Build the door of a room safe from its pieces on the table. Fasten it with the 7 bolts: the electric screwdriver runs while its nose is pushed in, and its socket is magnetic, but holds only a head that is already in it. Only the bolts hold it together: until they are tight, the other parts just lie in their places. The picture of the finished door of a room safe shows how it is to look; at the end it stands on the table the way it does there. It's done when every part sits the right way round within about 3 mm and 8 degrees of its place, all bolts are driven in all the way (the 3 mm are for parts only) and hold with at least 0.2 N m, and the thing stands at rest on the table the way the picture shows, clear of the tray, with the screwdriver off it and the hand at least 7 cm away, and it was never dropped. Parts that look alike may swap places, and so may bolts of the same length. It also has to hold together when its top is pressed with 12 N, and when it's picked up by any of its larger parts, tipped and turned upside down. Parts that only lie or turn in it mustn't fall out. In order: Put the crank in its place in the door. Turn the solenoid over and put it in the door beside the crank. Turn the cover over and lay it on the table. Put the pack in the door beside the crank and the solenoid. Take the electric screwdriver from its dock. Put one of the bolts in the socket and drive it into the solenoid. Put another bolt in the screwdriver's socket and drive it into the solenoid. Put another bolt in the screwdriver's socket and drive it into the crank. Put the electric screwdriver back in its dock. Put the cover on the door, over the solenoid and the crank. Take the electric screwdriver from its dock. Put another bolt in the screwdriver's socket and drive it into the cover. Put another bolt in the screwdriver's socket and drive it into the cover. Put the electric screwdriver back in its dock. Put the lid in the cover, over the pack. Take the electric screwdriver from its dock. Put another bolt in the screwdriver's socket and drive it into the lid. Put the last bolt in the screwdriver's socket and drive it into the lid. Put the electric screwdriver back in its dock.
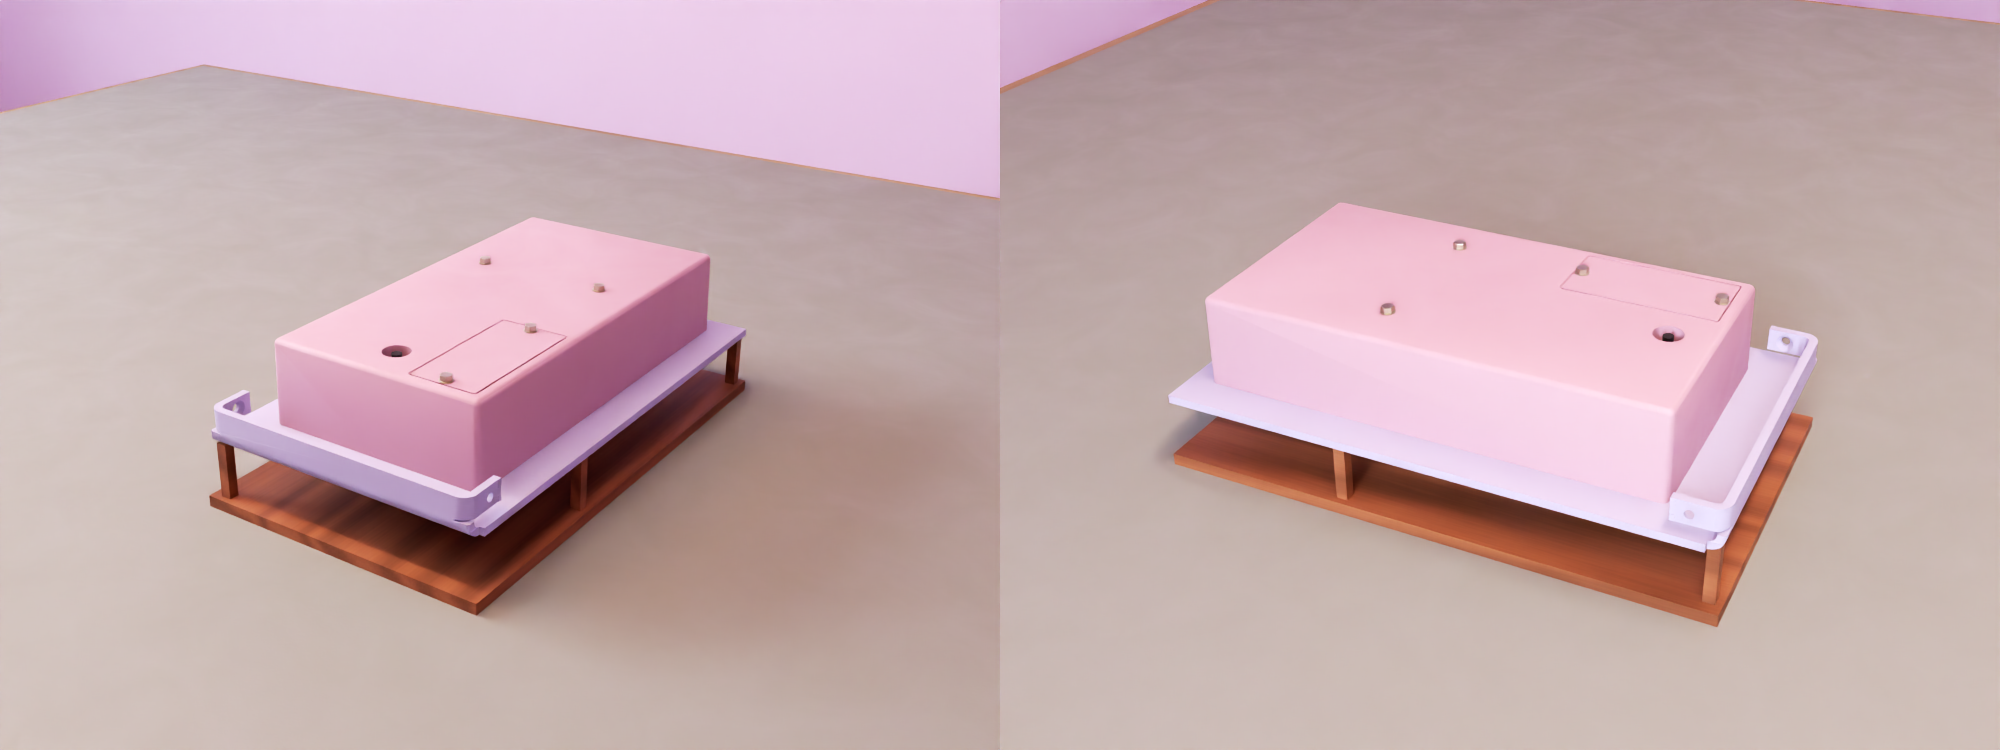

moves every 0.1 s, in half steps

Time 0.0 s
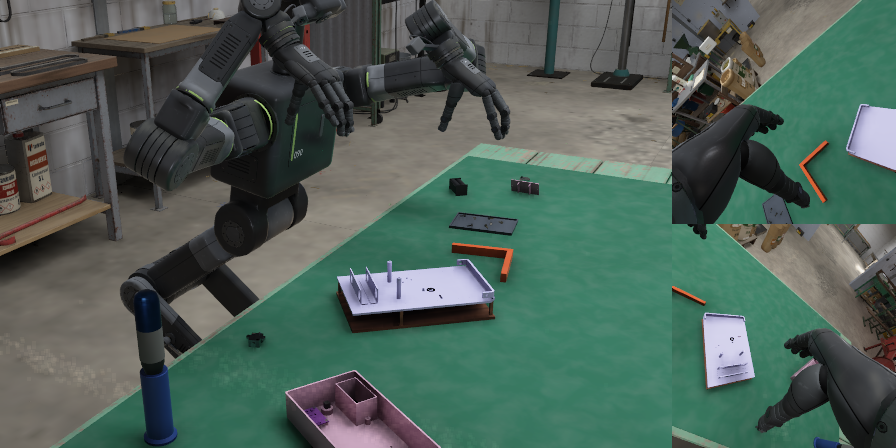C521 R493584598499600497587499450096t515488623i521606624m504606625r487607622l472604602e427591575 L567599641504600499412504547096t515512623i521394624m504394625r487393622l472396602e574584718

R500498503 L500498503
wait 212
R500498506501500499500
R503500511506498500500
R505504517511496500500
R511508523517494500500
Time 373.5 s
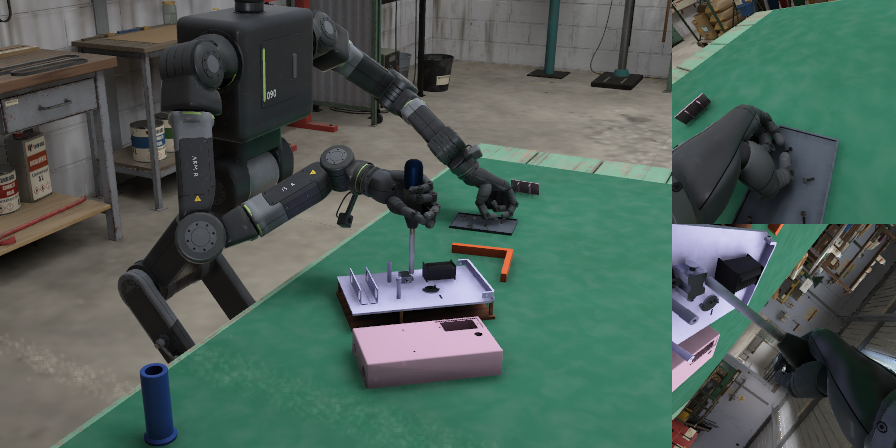C521 R538630595528506404595513528000t517548623i524559624m505551625r490537575l477536573e435643608 L597673706516594469408503462002t517465607i518440608m507456574r490460566l478461560e539612784

L499512499
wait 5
L499498499
L499500499
L499502499
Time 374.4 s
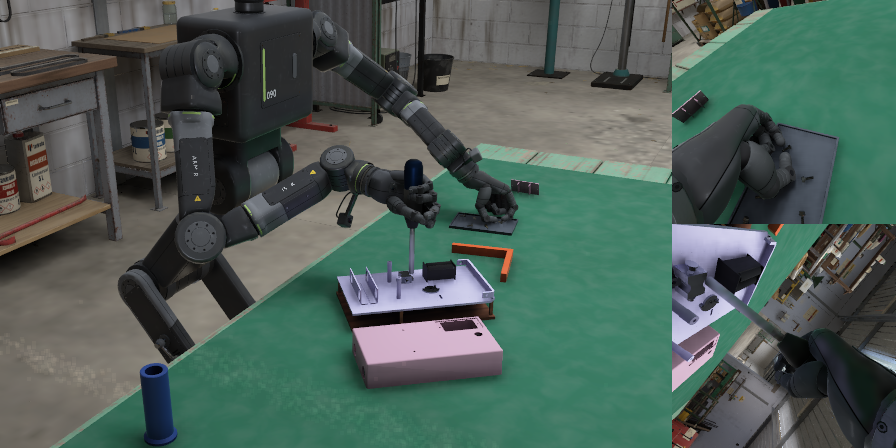C521 R538630595528506404595513528000t517548623i524559624m505551625r490537575l477536573e435643608 L597675706516594469408503462002t517465607i518440608m507456574r490460566l478461560e538613783

L499502499
L499504499t500501500
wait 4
Lt500501501i500501500
hold
Le480526497
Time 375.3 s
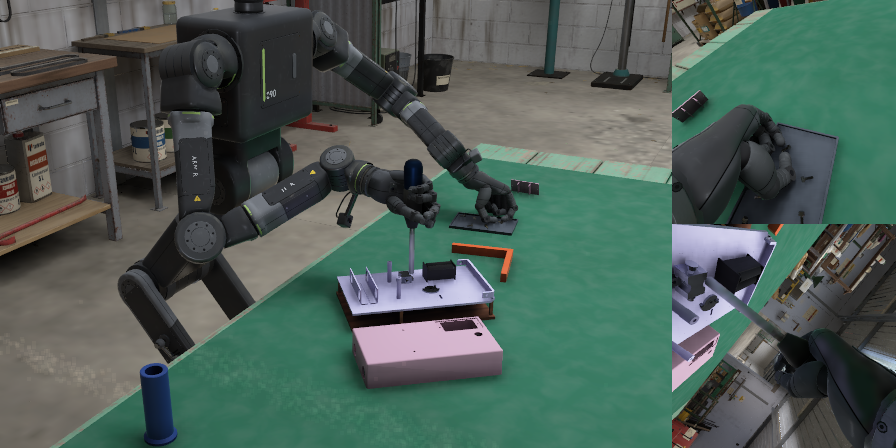C521 R538630595528506404595513528000t517548623i524559624m505551625r490537575l477536573e435643608 L597676706516594469408503462002t517465606i518441608m507456574r490460566l478461560e538614783

Lt500497501i500504501
L497504500i500505500
Lt500496500
Li501505500
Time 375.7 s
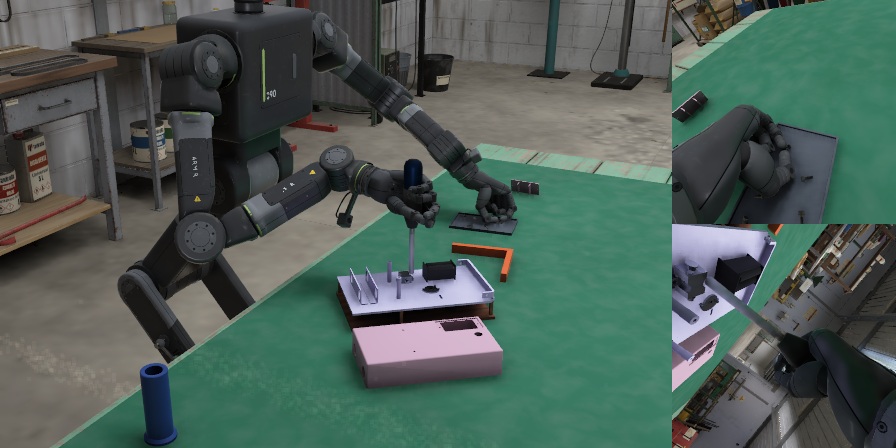C521 R538630595528506404595513528000t517548623i524559624m505551625r490537575l477536573e435643608 L597676706516594469408503462000t518463606i519444608m507456574r490460566l478461560e536617783

L499506499i501504500
hold
Lt500497501i500500501
Lt499500500i500501500l501500499
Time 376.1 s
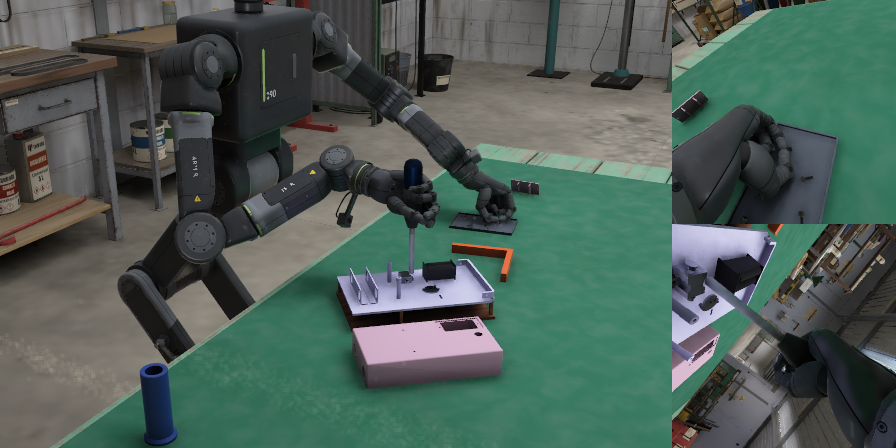C521 R538630595528506404595513528000t517548623i524559624m505551625r490537575l477536573e435643608 L597676706516594469408504462000t518461606i520448608m507456574r490460566l478461560e536617783

Lt500498499i500503498m500500497r500500497l501500497
hold
Lt500497499i500504498m500500497r500500497
Lm500500497r500500497l500500498
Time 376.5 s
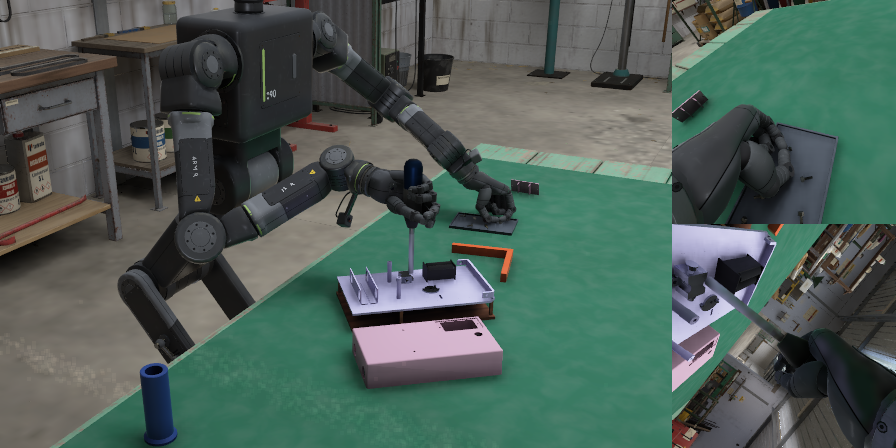C521 R538630595528506404595513529000t517548623i524559624m505551625r490537575l477536573e435643608 L597676706516594469408503462000t518461605i519448607m507456571r490460563l479461557e536617783

Lm500500497l500500498
Lm500500497r500500497l500500498
Lm500500497r500499497l500499498
Lm500500497l500499498
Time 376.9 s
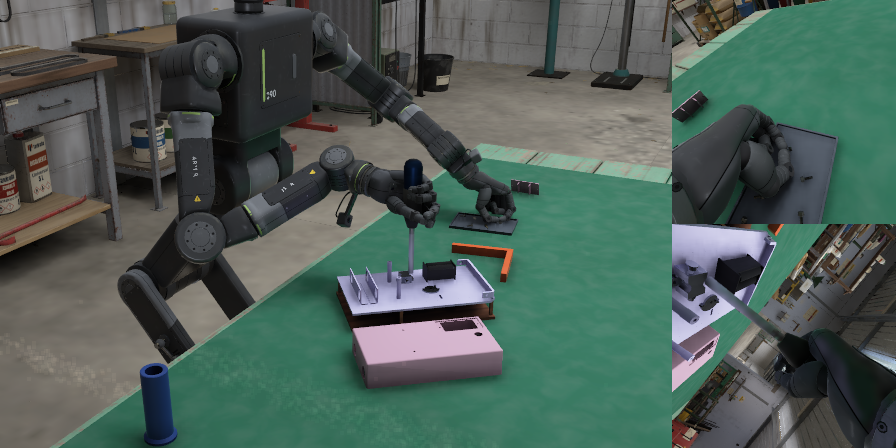C521 R538630595528506404595513529000t517548623i524559624m505551625r490537575l477536573e435643608 L597676706516594469408503462000t518461606i519448607m507456568r490460560l479461554e536617783

Lm500500497
Lr500499499l500499499
Ll500499499
hold
Lr499499499
Le428578477
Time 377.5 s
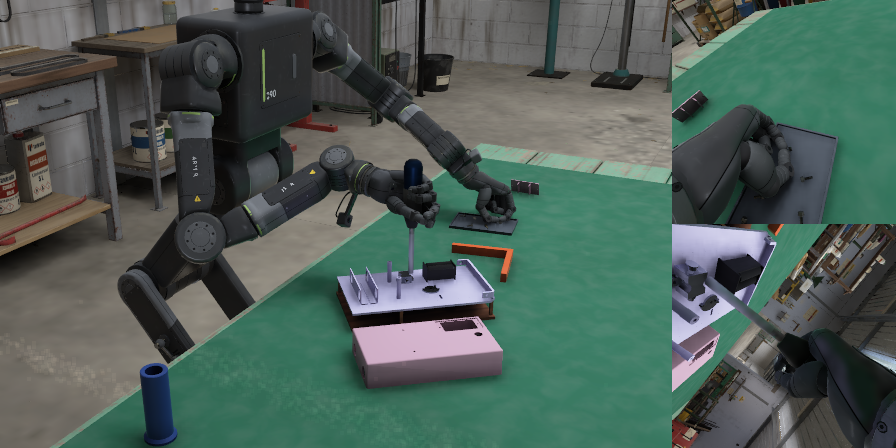C521 R538630595528506404595513529000t517548623i524559624m505551625r490537575l477536573e435643608 L597676706516594469408504462000t518461606i519448607m507456565r490458558l478459552e536617783

hold
L497506506t501494497i502507496
L498502507t501489494i502511493
L500500503t501486492i502513491
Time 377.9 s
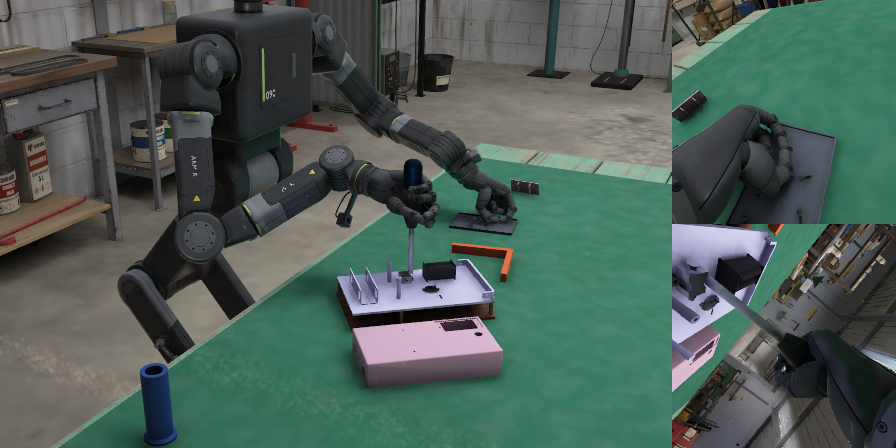C521 R538630595528506404595513528000t517548623i524559624m505551625r490537575l477536573e435643608 L596676705516594469408503462000t518461606i522449608m507456565r490458558l478459552e527626780

L501498501m500499499r500499499l500500499
L500492500i502514490
L499488499t503486492m500499498
L499484499
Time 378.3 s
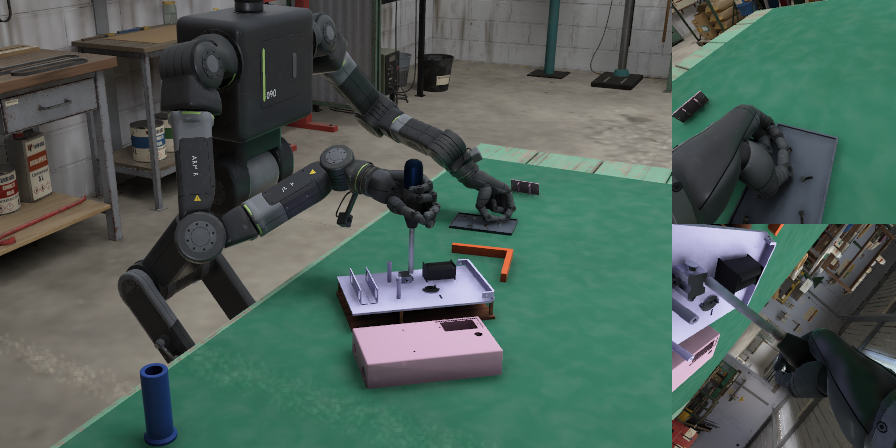C521 R538630595528506404595513529000t517548623i524559624m505551625r490537575l477536573e435643608 L597675706516594469408503462000t517461606i519448608m507455563r490457557l478459551e527626780

L499484499t503486491r500500499l500499499
L500486500
hold
hold
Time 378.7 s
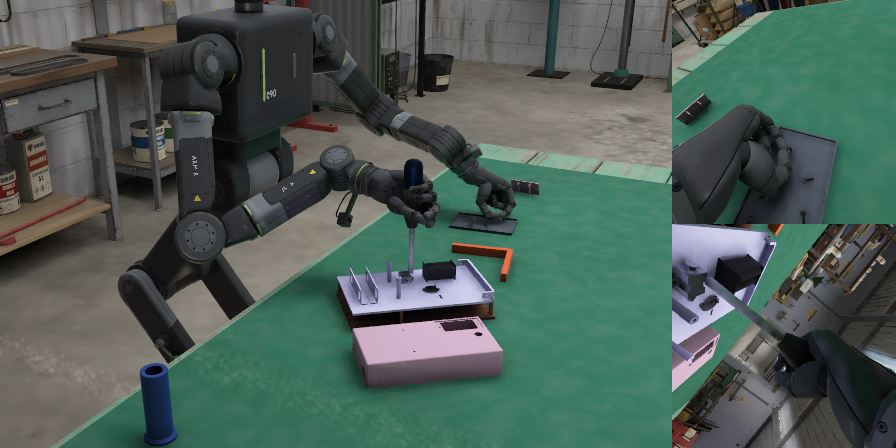C521 R538630595528506404595513529000t517548623i524559624m505551625r490537575l477536573e435643608 L597673706516594469408503462000t517461606i519449608m507455563r490457556l478458551e528625781

L499498499
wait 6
R499492499 L499492499
R499480499 L499482496499502501500
R500460497i499497499 L496466487494508503500
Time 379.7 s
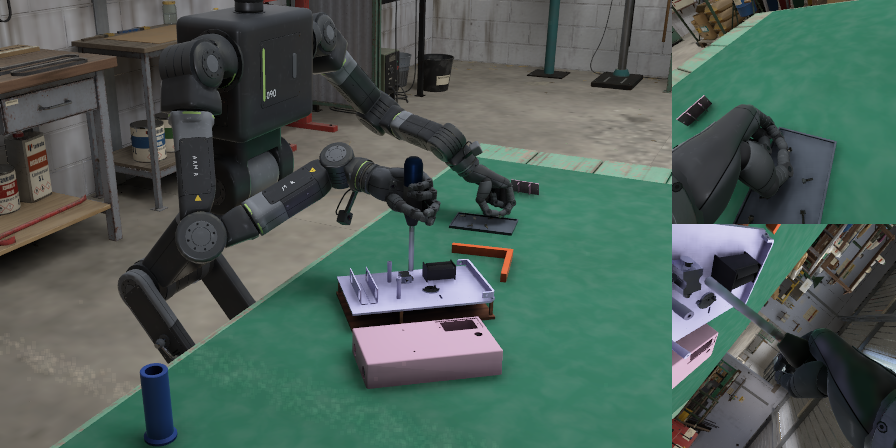C521 R538628595528506404595513529000t517548623i524559624m505551625r490537575l477536573e435642608 L596671705515594468407502463000t517461606i519449608m507455563r490457556l478458551e528625781

R499442496 L494452473487516507500
R504428502506500497500 L488444453477528511500
R514428514513500493500 L482444432469540516500
R533432532523500484500 L475450419463550519500
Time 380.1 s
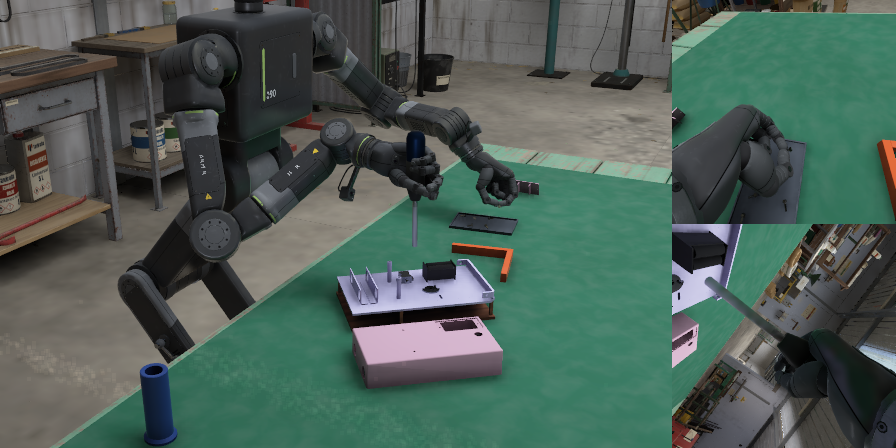C521 R540615596528510405595509529000t517548623i523558624m505551625r490537575l477536573e442641607 L593661694499588452402490483000t517461606i519449608m507455563r490457556l478458551e531621783

R555442552536500474500e590500544 L474458412458554523500
R569460564543500470500e593490533 L472468413458554523500
R575478575546500467500e586478515 L472472413456556523500t503486491
R564502566539500474500e561474497 L471478412457556522500
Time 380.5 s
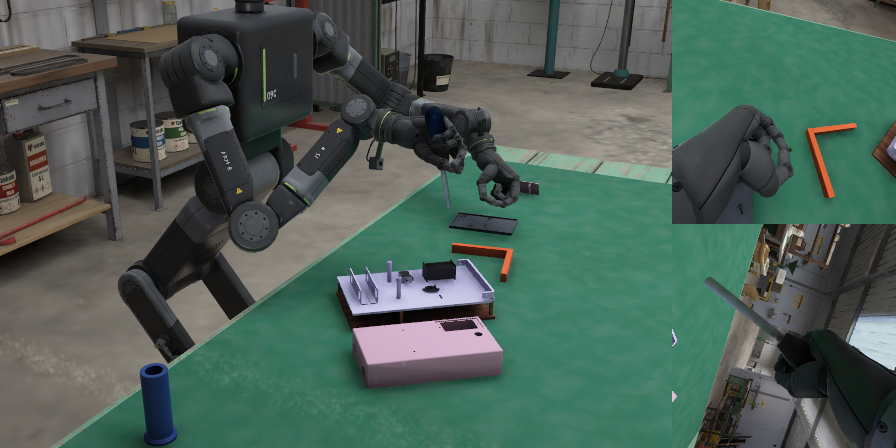C521 R554609610532529410594482528000t517548623i523558624m505551625r490537575l477536573e459640613 L587655677466569436406476524000t517461606i519449608m507455563r490457556l478458551e537619780

R546522553529500481500e536478488 L471478409457554522500
R528534535517500489500e514486486 L464480404457554522500t503486491
R515534522 L458480404457554522500
R507522510 L455478410460550519500
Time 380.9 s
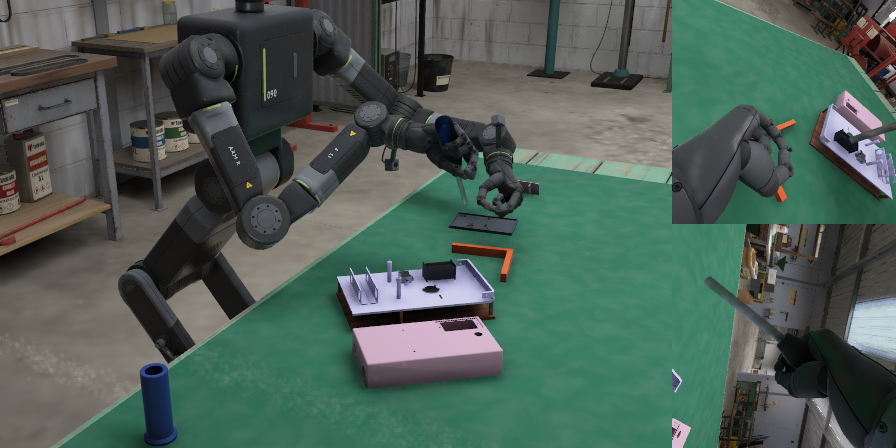C521 R560616617534535413593473525000t517548623i523558624m505551625r490537575l477536573e464636612 L580651658434543439426476563000t517461606i519449608m507455562r490457556l478458551e541624763

L455478418466542516500
R499500501 L453482434476530512500
L453488451487516507500
L460492467494506503500
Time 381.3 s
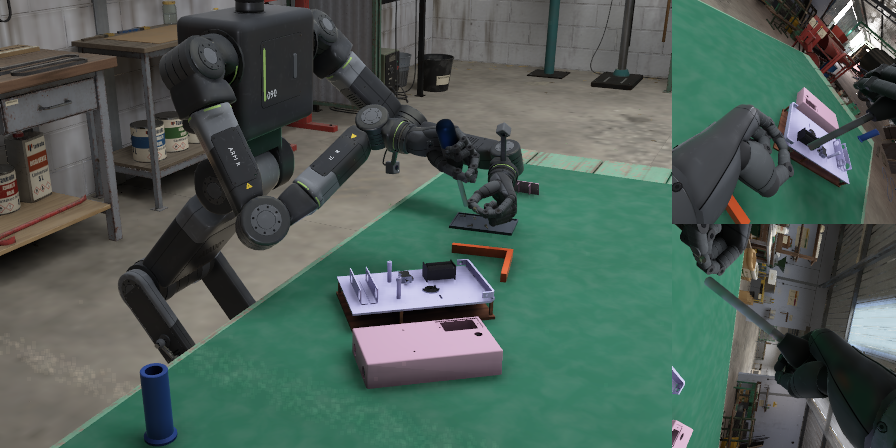C521 R560617617534536413593473525000t517548623i523558624m505551625r490537575l477536573e464637612 L571647646421530446440482578000t517461606i519449608m507455562r490457556l478458551e542627747

L468496478
L478496485
R497496500t499505498
Ri500498499
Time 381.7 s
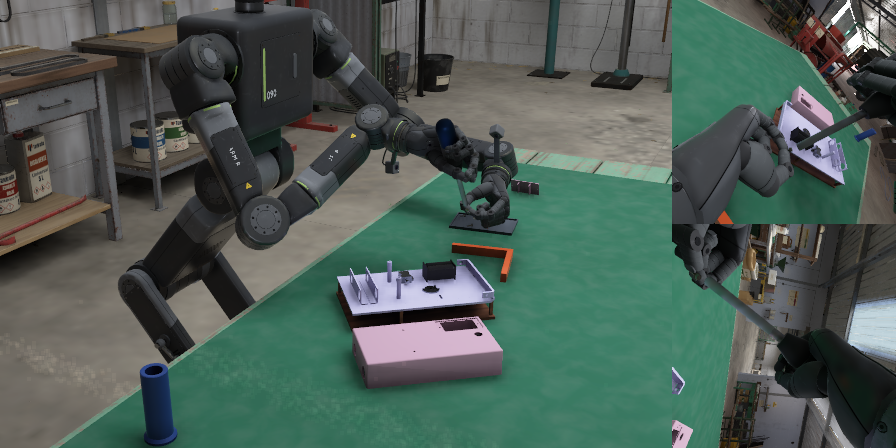C521 R560617617534536413593473525000t517548623i523558624m505551625r490537575l477536573e464637612 L567647643421529446440482578000t517461606i519449608m507455562r490457556l478458551e540629746

hold
hold
hold
hold
L497498500
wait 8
Lt504486491
hold
hold
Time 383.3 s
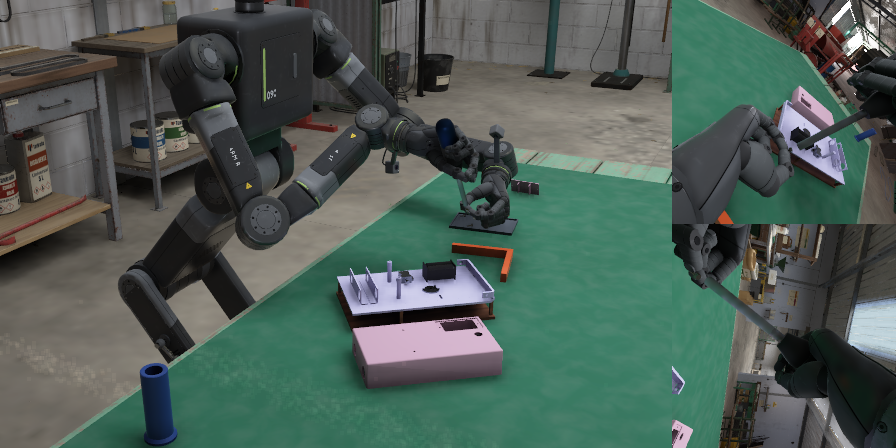C521 R560617617534536413593473525000t517548623i523559624m505551625r490537575l477536573e464637612 L567647643421529446440482578000t518461606i519449608m507455562r490457556l478458551e540629746

hold
hold
hold
Lt502486491i503512491
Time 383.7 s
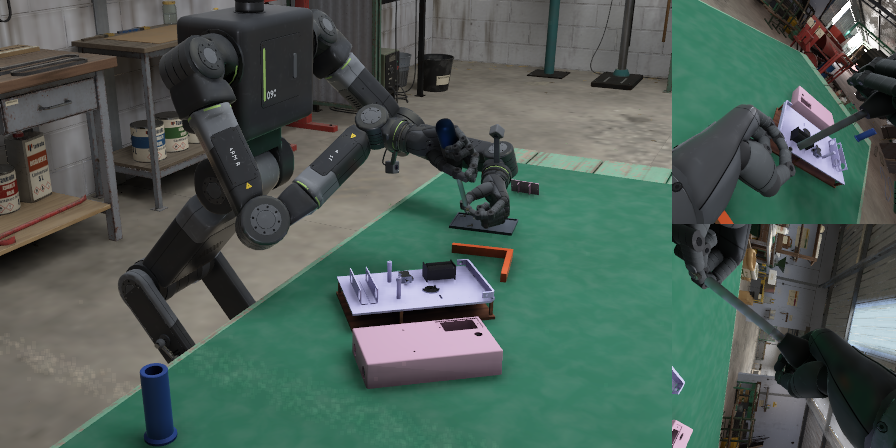C521 R560617617534536413593473525000t517548623i523559624m505551625r490537575l477536573e464637612 L567647643421529446440482578000t519461606i519449608m507455562r490457556l478458551e540629746

hold
hold
hold
hold
hold
hold
Lt501486491
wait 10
Ri499498500 L497496500
L496490501
L496486501
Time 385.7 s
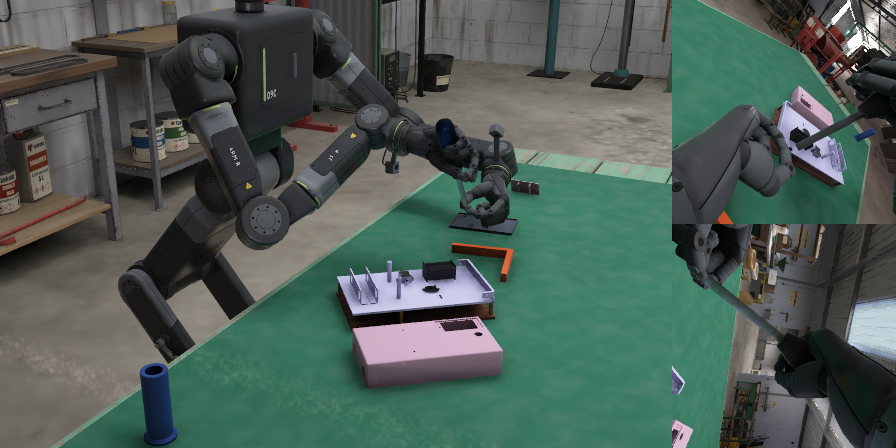C521 R560617617534536413593473525000t517548623i523559624m505551625r490537575l477536573e464637612 L567646644421529446440482578000t519461606i519449608m507455562r490457556l478458551e540629746

L496486501
L497488500
L496490498
L496492498
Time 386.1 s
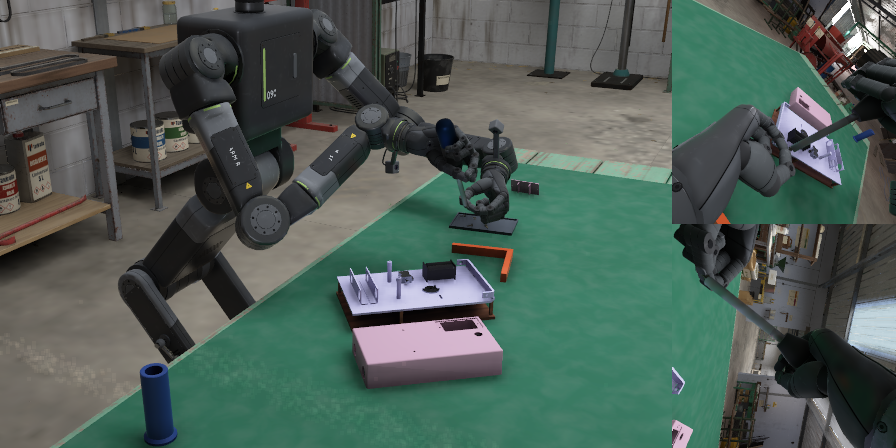C521 R560617617534536413593473525000t517548623i523559624m505551625r490537575l477536573e464637612 L567644644421529446440482578000t519461606i519449608m507455562r490457556l478458551e541629747

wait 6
L496498498
hold
hold
hold
hold
Lt500485490
hold
hold
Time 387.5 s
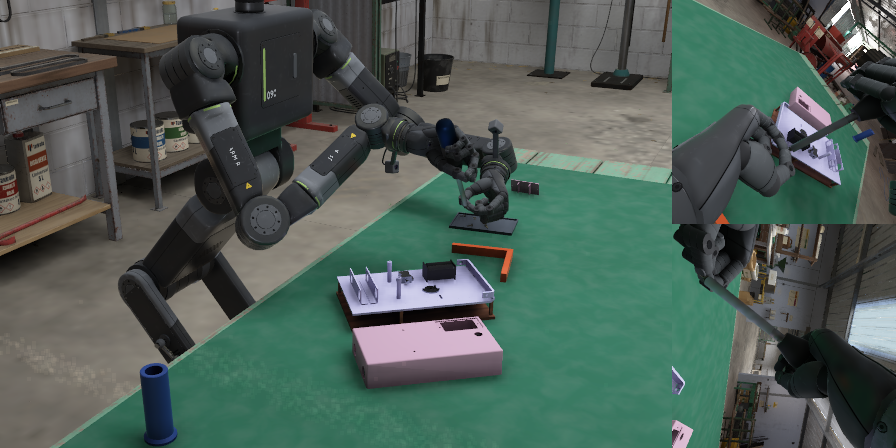C521 R560617617534536413593473526000t517548623i523559624m505551625r490537575l477536573e464637612 L567644643421529446440482578000t519461606i519449608m507455562r490457556l478458551e541629747

L497496500
L496496498
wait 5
Rt498505498
hold
L500496500
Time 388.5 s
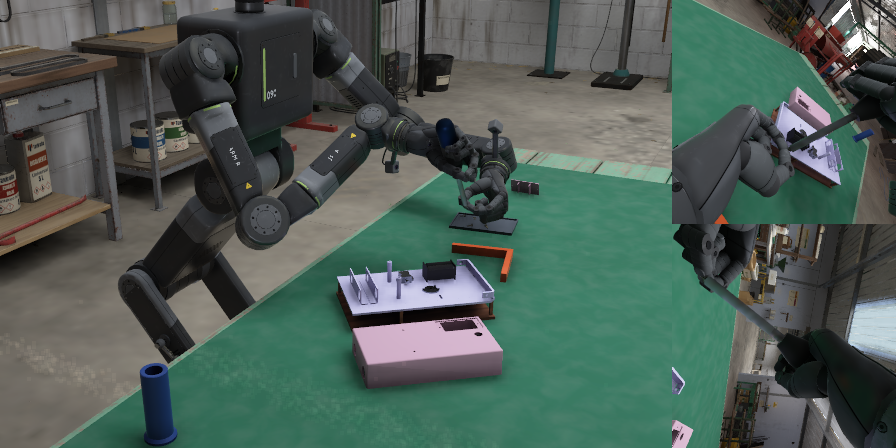C521 R560617617534536413593473526000t516548623i523559624m505551625r490537575l477536573e464637612 L566644643421529446440482578000t518461606i519449608m507455562r490457556l478458551e541629747

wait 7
L496496498
L497494497
hold
hold
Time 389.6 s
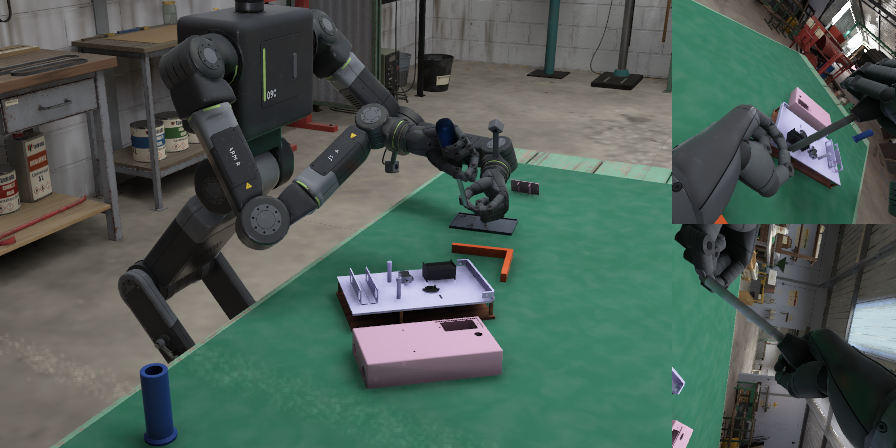C521 R560616617534536413593473525000t516548623i523559624m505551625r490537575l477536573e464637612 L567644643421529446440482578000t518461606i519449608m507455562r490457556l478458551e541628747

hold
L497496500
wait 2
L497494497
L496490496
L496488496
L494486497
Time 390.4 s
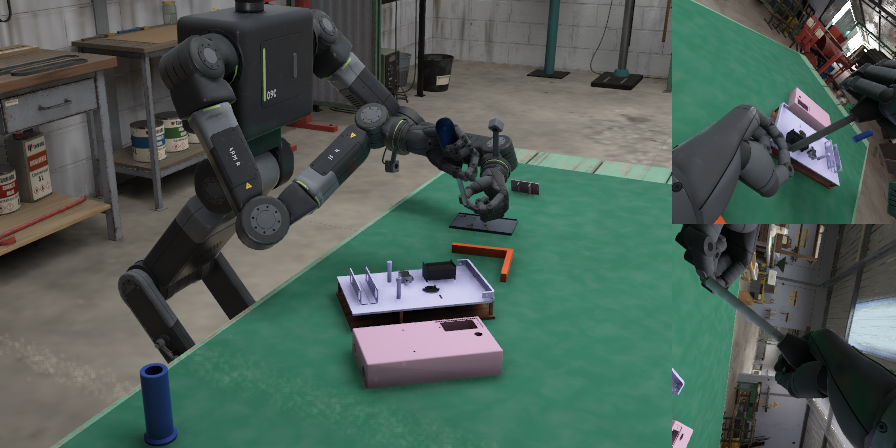C521 R560616617534536413593473525000t516548623i523559624m505551625r490537575l477536573e464637612 L567643643421529446440482578000t518461606i519449608m507455562r490457556l478458551e541628747

L494486497
L493486496
hold
hold
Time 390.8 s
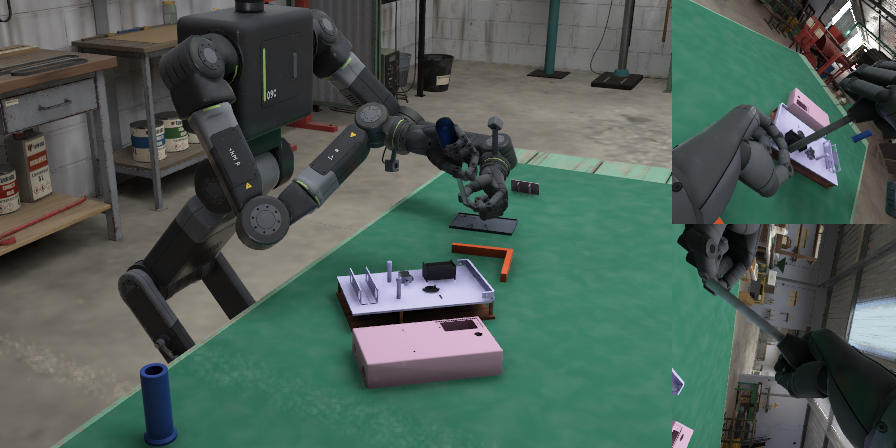C521 R560616617535537414593472525000t516548623i523559624m505551625r490537575l477536573e464637612 L566642643421529446440482578000t517461606i519449608m507455562r490457556l478458551e541628747

hold
hold
hold
hold
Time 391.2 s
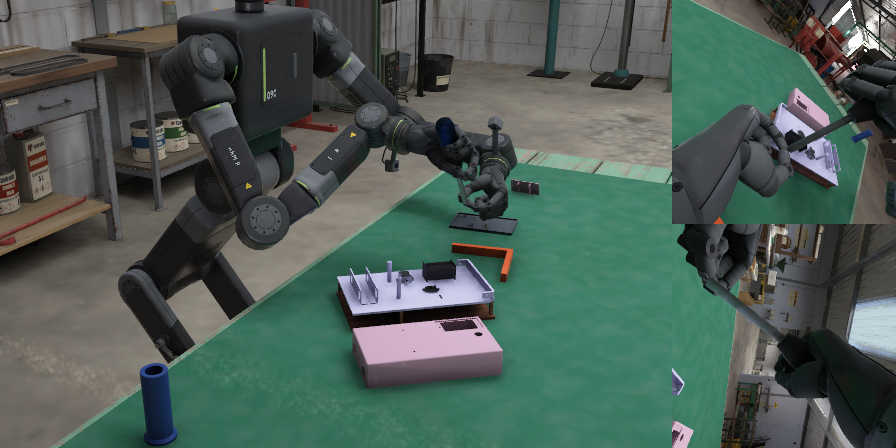C521 R560616617535537414593472526000t516548623i523559624m505551625r490537575l477536573e464637612 L566642643421529446440482578000t517461606i519449608m507455562r490457556l478458551e541628747

hold
L499494496i503513491
L500498497t501492496i501507496
L500500500t500499500i500501500
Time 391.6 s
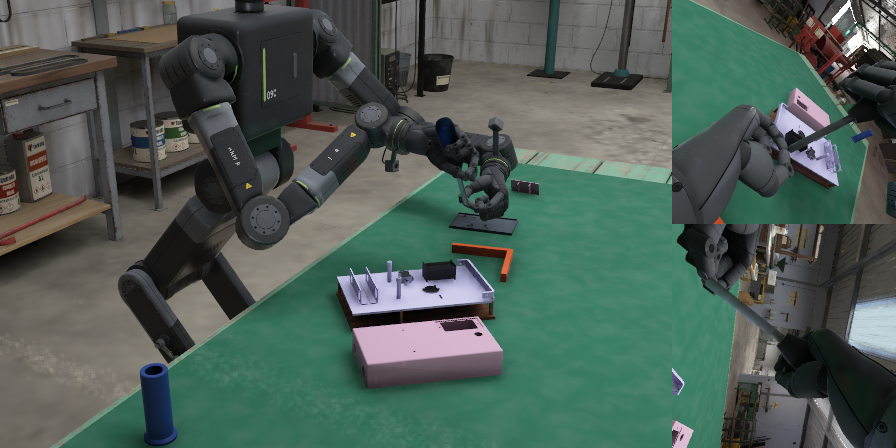C521 R560616617535536414593472525000t516548623i523559624m505551625r490537575l477536573e464637612 L566643643421529446441482578000t517461606i519449608m507455562r490457556l478458551e541628747

Lt500501500i500499500
Lt500502500i500498500
Lt500503500i500497500
Lt500504500i499496500
Lt500504500i499492500m500501504r500500503l501502503
